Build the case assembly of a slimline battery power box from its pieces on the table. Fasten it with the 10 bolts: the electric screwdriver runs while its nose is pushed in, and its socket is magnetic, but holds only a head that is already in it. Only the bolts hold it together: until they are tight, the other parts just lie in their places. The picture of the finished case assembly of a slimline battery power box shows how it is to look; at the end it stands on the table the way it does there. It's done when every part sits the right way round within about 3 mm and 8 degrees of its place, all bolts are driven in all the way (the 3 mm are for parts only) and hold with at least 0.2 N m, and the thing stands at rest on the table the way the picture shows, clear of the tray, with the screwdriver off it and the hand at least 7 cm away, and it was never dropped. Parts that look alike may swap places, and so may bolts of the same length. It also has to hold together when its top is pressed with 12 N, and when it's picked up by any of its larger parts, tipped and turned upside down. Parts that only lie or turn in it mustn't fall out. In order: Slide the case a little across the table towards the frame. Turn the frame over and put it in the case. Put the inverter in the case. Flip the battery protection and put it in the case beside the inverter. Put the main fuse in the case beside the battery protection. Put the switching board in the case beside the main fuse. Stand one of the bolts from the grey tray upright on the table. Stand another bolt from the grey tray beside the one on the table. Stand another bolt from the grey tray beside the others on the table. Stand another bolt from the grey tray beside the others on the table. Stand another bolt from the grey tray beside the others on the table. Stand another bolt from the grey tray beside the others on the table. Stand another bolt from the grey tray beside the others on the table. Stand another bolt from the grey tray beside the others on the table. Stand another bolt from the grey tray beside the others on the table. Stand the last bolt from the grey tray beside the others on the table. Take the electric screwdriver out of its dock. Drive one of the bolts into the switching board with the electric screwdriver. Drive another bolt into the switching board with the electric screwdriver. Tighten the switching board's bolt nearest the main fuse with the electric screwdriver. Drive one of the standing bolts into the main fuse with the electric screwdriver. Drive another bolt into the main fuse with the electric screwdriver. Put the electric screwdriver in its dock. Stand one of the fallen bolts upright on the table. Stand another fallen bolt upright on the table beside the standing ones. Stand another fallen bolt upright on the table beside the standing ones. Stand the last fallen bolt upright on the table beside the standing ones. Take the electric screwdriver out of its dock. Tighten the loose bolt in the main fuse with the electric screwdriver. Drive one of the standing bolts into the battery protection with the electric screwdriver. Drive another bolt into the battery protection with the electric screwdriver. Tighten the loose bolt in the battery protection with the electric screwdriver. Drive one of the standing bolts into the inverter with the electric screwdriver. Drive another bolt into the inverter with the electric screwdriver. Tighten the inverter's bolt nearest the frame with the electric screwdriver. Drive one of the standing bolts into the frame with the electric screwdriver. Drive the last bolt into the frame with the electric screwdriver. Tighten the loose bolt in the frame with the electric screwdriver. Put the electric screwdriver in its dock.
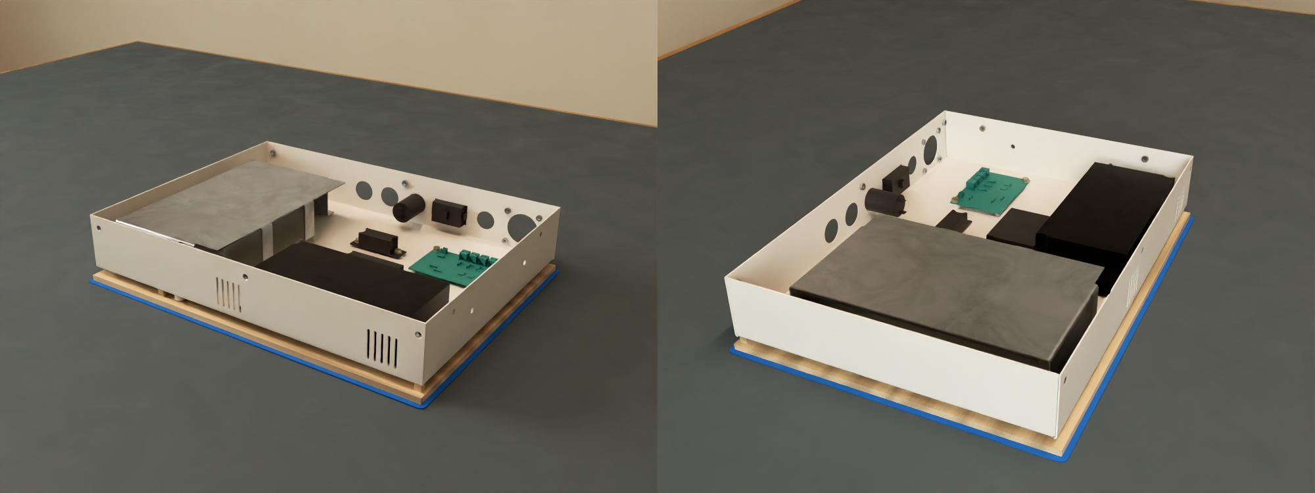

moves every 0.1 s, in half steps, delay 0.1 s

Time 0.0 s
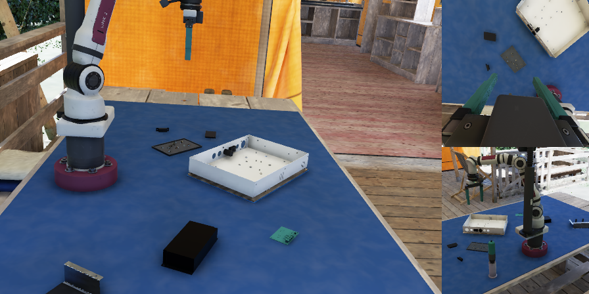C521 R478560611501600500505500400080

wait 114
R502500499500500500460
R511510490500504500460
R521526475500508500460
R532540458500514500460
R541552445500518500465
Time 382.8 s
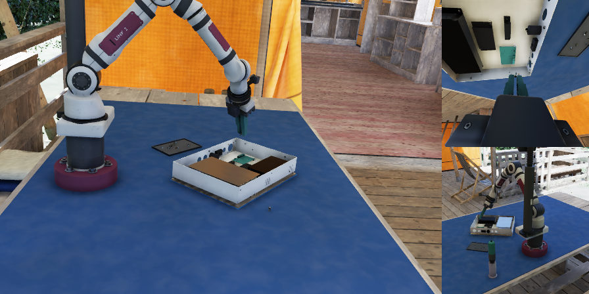C521 R527612584518586548424481562006

R548500403517514477500
R542506404515514476500
R539510403514514475500
R538510396512514476500
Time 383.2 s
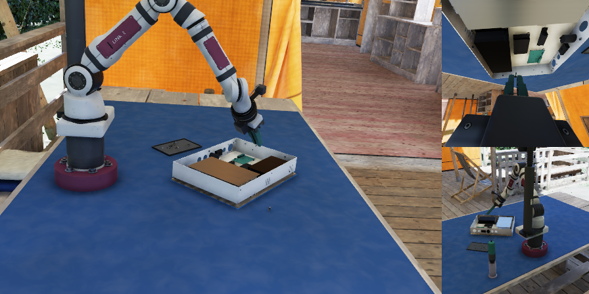C521 R538612563538573556427485567006

R535512394511516474500
R529514395508516473500
R522518396507516474500
R519524398506516472500
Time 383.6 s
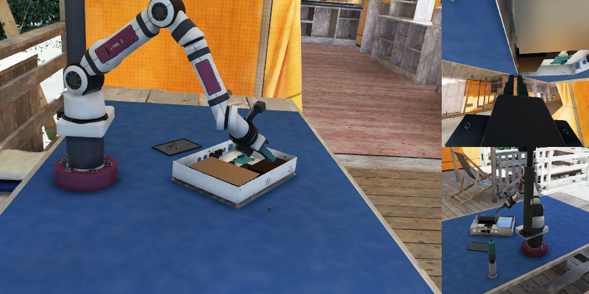C521 R545614540557559557433493574006

R513530396504518473500
R509534396504518473500
R504546403502516474500
R499556412500516478500
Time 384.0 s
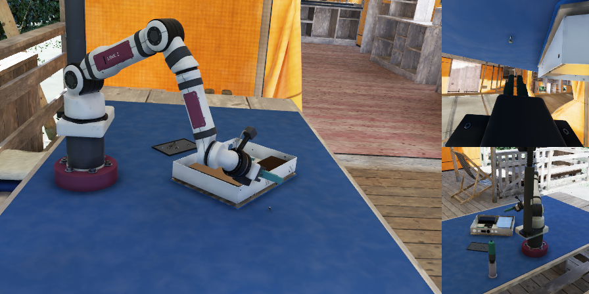C521 R547621517574543551442503581006

R496560437501512484500
R495562464500508491500
R497548486
R498530496499502498500
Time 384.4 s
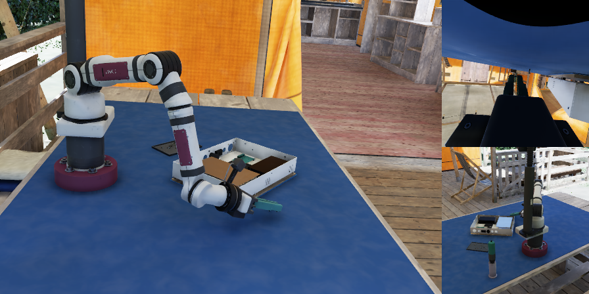C521 R547633505582535546448509585006

R498516501
hold
hold
hold
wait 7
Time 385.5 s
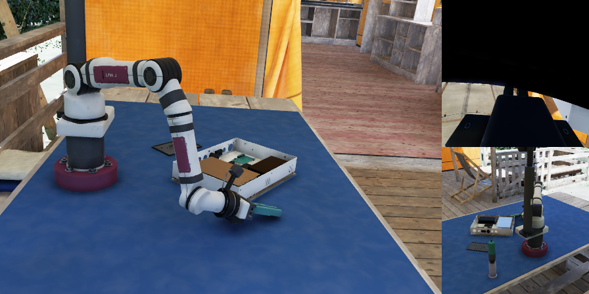C521 R547635504583533545449509586006

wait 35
R499506503499500503505
hold
hold
hold
R498498501
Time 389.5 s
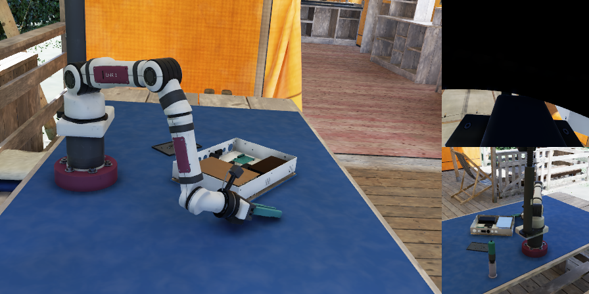C521 R546636504582534545449509586011

R494496497
R488494495
R485490492
R485480497498498501500
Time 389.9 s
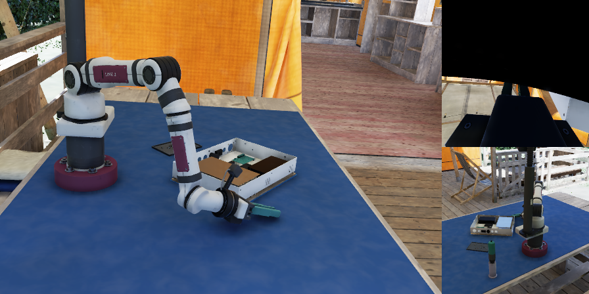C521 R545635504582535545449509586011

R490464507496494500500
R497450529486486498500
R500444556471476497500
R500446574463468494500
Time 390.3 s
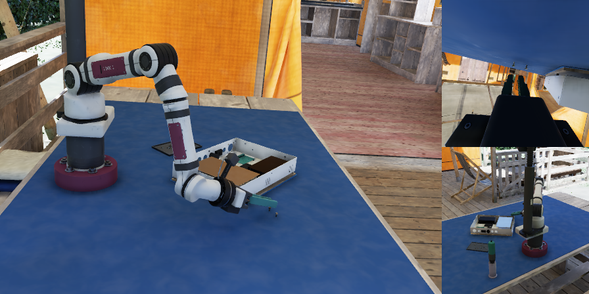C521 R543626508579538547444517581011

R500456581462464493500
R499468584462462493500
R493474582461460491500
R489478582461460491500
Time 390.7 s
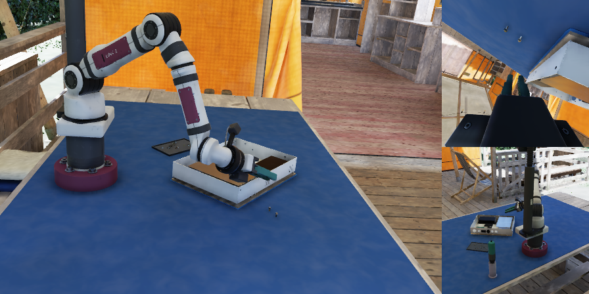C521 R542618523570548553429538559011

R484482583463458490500
R480486583465458489500
R475488583467456488500
R475492581467456488500
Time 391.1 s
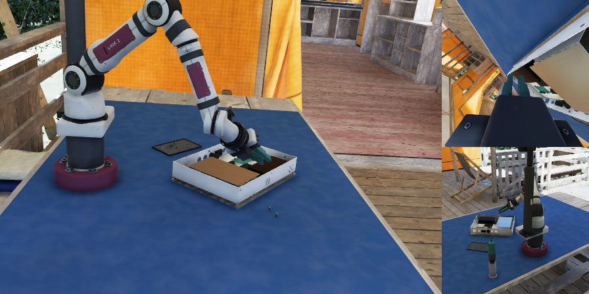C521 R539615540557559557420556522011

R475496578468456490500
R474494575469456489500
R471494569471454488500
R468496569471454488500
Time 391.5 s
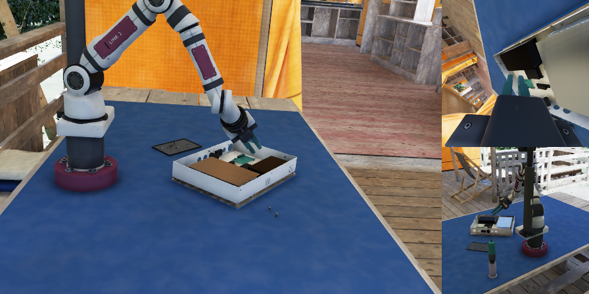C521 R532613558543570557427564476011

R468496569473454487500
R467498567475454486500
R465498563475452486500
R462498561476452488500
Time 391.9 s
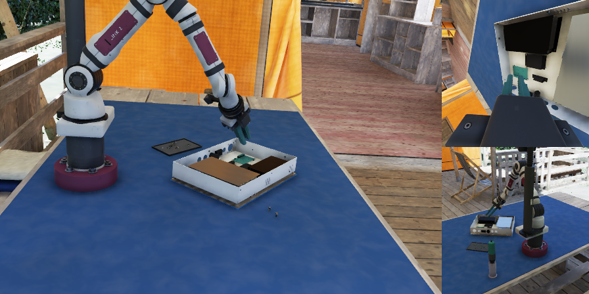C521 R526612571533577555445563445011

R460500557476452488500
R458502554476452488500
R457500552478452489500
R456502550478452489500
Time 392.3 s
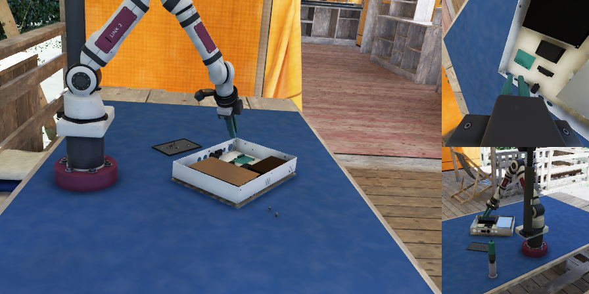C521 R518612583522585549477553418011

R455504548478450489500
R454506546481450490500
R454510546481450490500
R453512545481450490500
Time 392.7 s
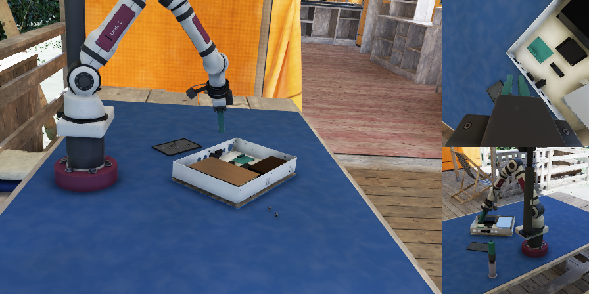C521 R508613593513590541514539409011

R450514542482450491500
R450514538482450491500
R451516535482450491500
R451520535483450493500
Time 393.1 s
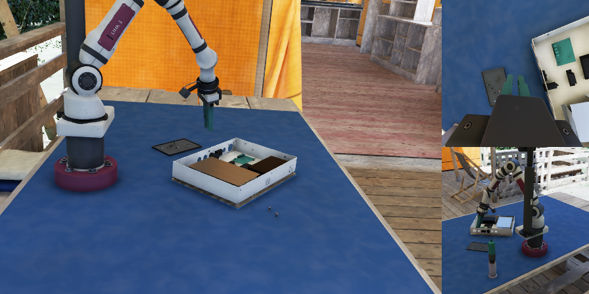C521 R498616602507595530550523417011

R450526533483448493500
R449532531485448492500
R450540529485448492500
R453548522486454494500
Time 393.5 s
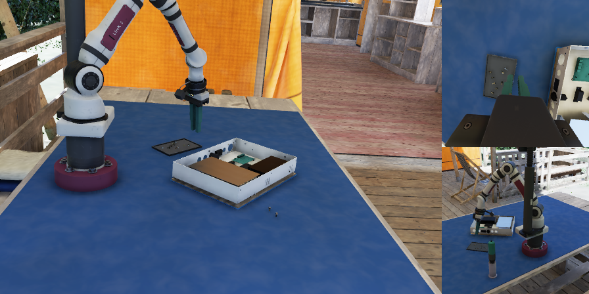C521 R487622610504598519580509441011

R459554517489462497500
R472552510492474497500
R487540505497488499500
R496522502500496500500
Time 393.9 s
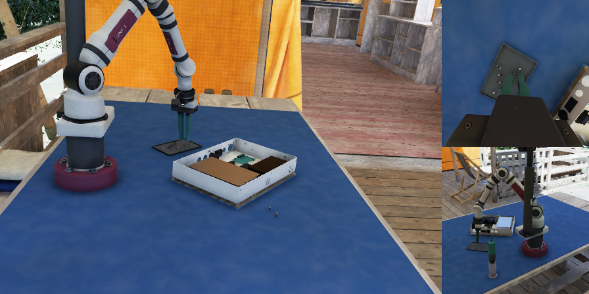C521 R479633614503599511594501466011

R500508500
hold
hold
hold
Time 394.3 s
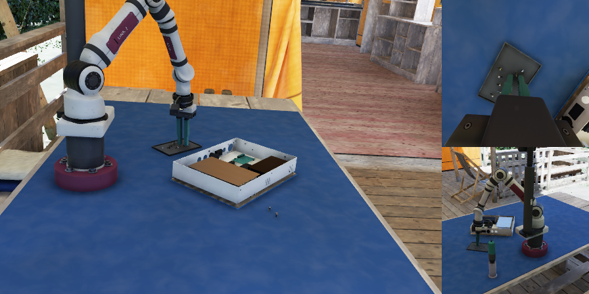C521 R478636614503599511595501468011

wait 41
R500504500500502500500
R502512499500506500500
R503516501500506500500
hold
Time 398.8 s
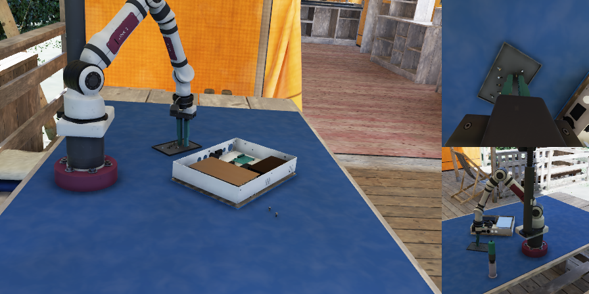C521 R479637614503599511594501466011

R500504500500500500497
hold
hold
R502504499500500500497
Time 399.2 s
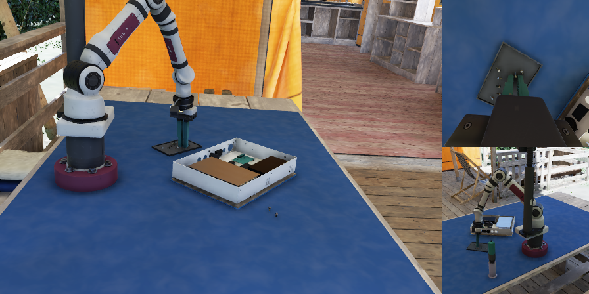C521 R479638614503599510594501465007

hold
hold
R500504500500500500505
hold
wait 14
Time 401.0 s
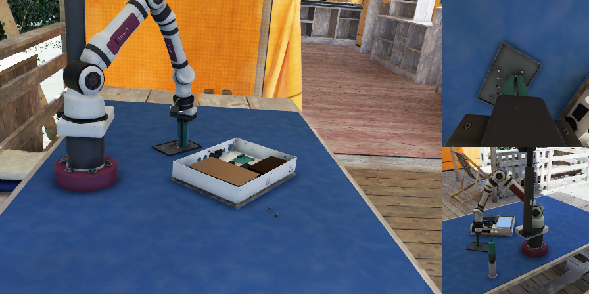C521 R479638614503599510593501465006

hold
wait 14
R501496502
R501484502
R506466499503506501500
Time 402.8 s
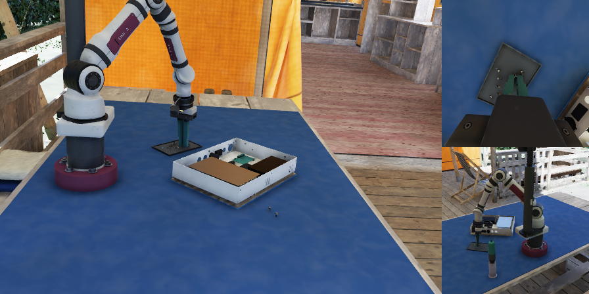C521 R479637614503599510594501465006

R515452494505514502500
R531446486507530505500
R548446479511544508500
R556452478514550510500
